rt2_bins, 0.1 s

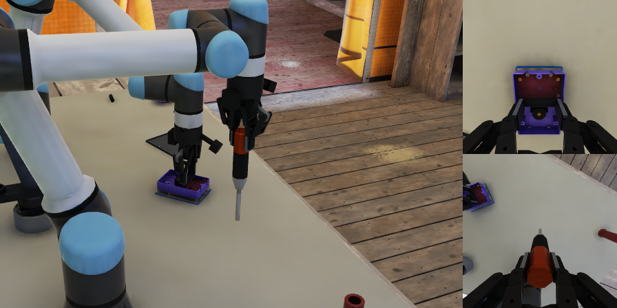R 412 -316 317, 0 1 -100, 42 -91 0, 32. L 411 3 67, -1 1 -100, -72 -69 0, 49. Camera -117 -1371 876, 39 80 -45, 91 -41 4

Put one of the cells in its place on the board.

0 128 128 128 128 128 128 187 128 128 127 128 128 128 126
